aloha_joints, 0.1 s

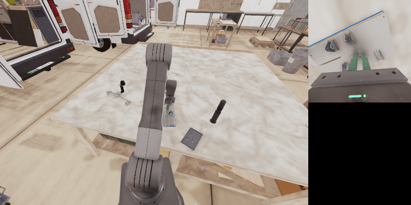R joints 17 56 77 3 46 100, 577 -215 42, 2 3 -100, 88 -47 0, 13. Torso joints 449. Base. Camera -86 -12 736, 72 -10 -68, -13 -99 0
[0.292, 0.974, 1.351, 0.050, 0.809, 1.739, 0.12, 0.449, 0.000, 0.000, 0.000]

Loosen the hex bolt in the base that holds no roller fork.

[0.292, 0.982, 1.352, 0.051, 0.800, 1.738, 0.12, 0.449, 0.000, 0.000, 0.000]
